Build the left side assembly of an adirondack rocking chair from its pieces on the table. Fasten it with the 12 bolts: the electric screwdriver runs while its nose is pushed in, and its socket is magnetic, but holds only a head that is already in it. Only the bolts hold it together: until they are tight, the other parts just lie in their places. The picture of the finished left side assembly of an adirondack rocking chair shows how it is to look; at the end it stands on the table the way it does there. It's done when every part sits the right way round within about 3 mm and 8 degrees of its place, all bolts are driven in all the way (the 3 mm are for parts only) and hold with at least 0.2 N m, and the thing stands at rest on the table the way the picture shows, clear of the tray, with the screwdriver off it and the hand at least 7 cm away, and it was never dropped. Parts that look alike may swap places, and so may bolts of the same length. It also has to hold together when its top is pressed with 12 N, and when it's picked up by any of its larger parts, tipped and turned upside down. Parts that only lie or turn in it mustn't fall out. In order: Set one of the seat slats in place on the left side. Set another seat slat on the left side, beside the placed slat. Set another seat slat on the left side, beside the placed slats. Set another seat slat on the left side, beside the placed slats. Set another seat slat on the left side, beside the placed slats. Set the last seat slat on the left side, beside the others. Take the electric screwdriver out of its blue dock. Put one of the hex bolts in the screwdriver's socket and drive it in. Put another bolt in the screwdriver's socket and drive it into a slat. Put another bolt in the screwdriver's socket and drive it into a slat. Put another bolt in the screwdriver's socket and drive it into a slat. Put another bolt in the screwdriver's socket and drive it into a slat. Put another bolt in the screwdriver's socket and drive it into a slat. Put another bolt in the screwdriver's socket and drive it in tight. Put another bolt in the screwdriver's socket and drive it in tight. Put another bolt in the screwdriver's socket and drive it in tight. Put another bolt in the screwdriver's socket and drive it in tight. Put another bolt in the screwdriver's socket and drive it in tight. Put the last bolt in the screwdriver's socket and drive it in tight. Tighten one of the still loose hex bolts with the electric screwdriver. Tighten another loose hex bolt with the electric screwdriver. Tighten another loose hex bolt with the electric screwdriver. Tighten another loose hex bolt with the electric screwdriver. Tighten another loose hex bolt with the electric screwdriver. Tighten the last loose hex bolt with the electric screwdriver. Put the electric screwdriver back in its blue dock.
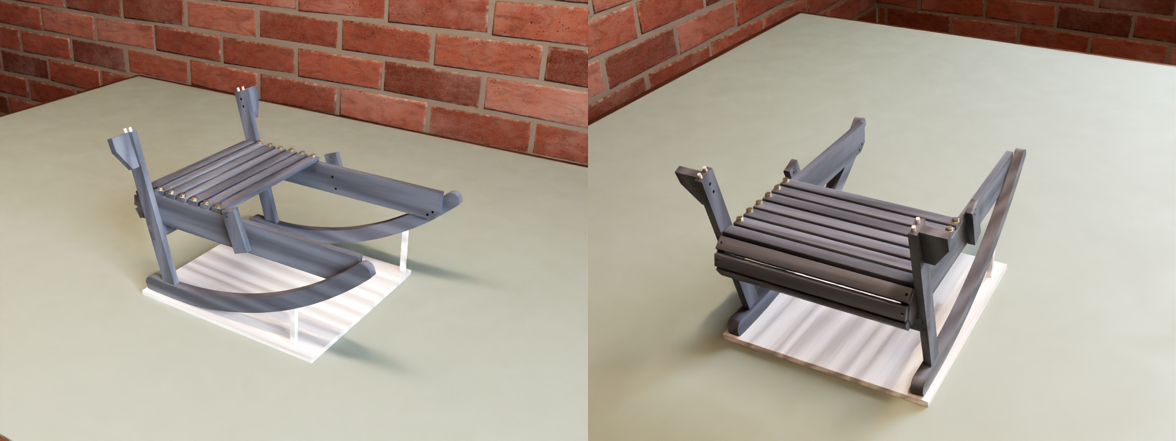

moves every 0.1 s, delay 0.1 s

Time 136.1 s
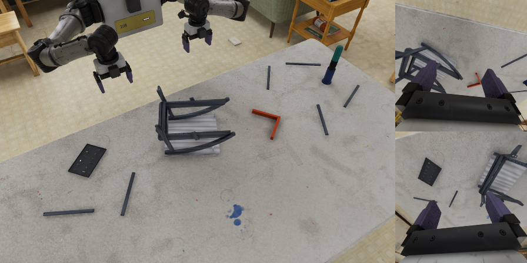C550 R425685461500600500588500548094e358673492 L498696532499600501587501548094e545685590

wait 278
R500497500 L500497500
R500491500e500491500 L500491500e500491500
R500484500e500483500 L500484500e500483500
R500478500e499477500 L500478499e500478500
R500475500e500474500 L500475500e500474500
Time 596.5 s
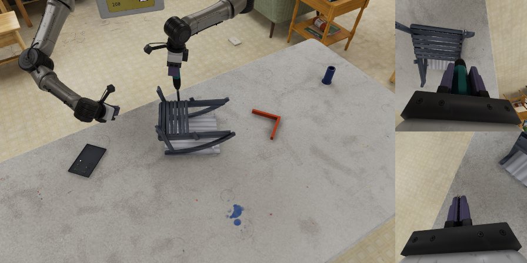C550 R411739481537569563586500449002e335694507 L475694489483599501502499600030e543647544

hold
hold
L500503501
L500506501
hold
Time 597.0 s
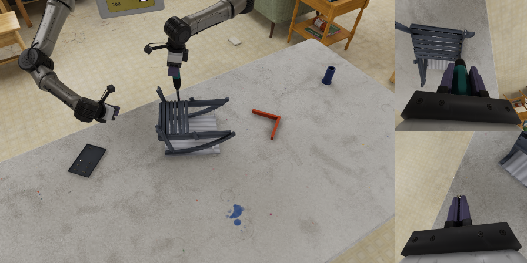C550 R411739481537569562586500449002e335694507 L475695489483599501502500600030e543648544

L500504500
hold
hold
hold
hold
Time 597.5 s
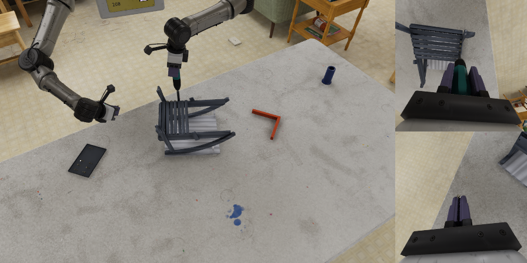C550 R411739481537569562586500449002e335694507 L475695489483599501502499600030e543648544

hold
L500504500
hold
hold
hold
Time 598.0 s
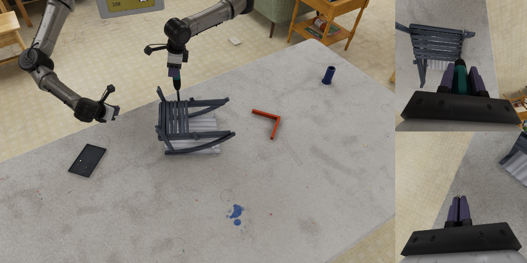C550 R411739481537569562586500449002e335694507 L475695489483599501502499600030e543648544

hold
hold
hold
L500500500
L500498501
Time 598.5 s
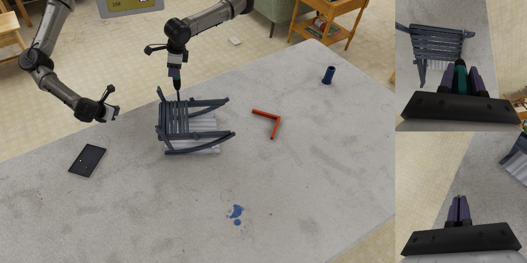C550 R411739481537569562586500449002e335694507 L475695489483599501502499600030e543648544

L500498501
hold
hold
hold
hold
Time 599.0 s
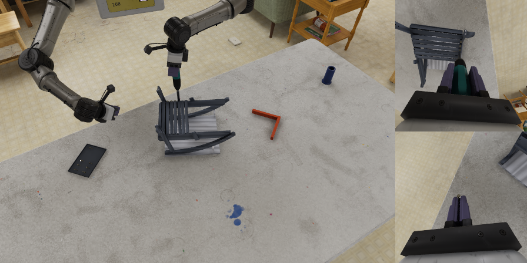C550 R411739481537569563586500449002e335694507 L475695489483599501502500600030e543648544

hold
hold
hold
hold
hold
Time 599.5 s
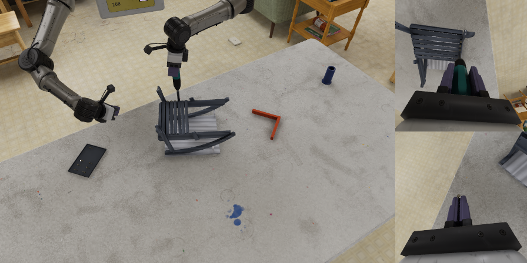C550 R411739481537569562586500449002e335694507 L475695489483599501502500600030e543648544

hold
hold
L500500500501500500500
hold
hold
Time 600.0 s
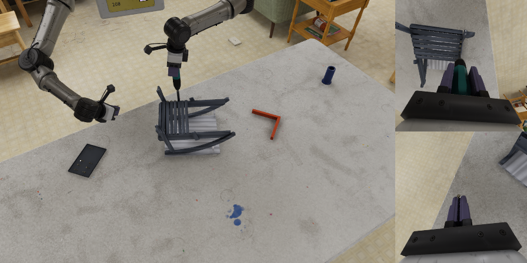C550 R411739481537569562586500449002e335694507 L475695489483599501502499600030e543648544

hold
hold
L498500501500500499500
L496500504498500497500
L494500506496500496500
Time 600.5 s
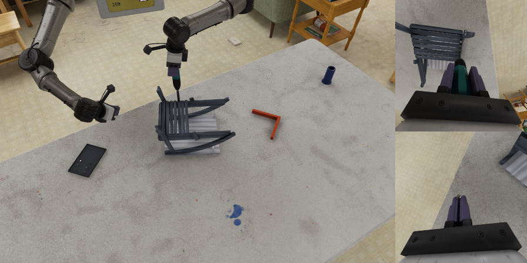C550 R411739481537569562586500449002e335694507 L474695489485599499502501600030e542647543

L493501508495499495500
L492501509494500494500
L491501509494500493500
L491502508494500493500e494491495
L491502508494500493500
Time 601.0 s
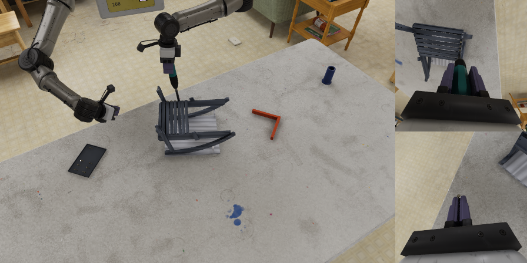C550 R411739481537569563586500449002e335694507 L470696493496599488503512599030e541645542

L491503509494500493500
L491504509493500493500
L492505509493500493500
L492505508494500493500
L493506508494500493500
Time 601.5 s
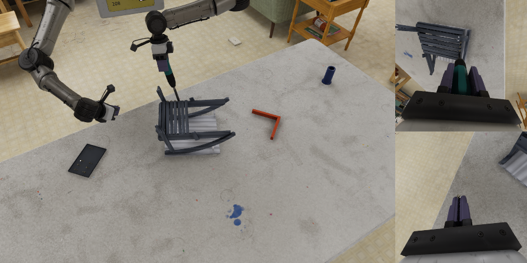C550 R411739482537569563586500449002e335694507 L464698499510596474505525597030e535642538

L492506508494500493500
L493506507494500494500
L494505505495499495500
L496503504497499497500
L499501502499500498500
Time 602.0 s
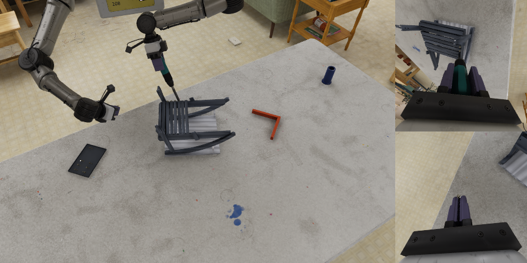C550 R411739481537569563586500449002e335694507 L461700502520592465507534594030e530641534

L499498501
L497495500
L494492499
L490489497
L488488496
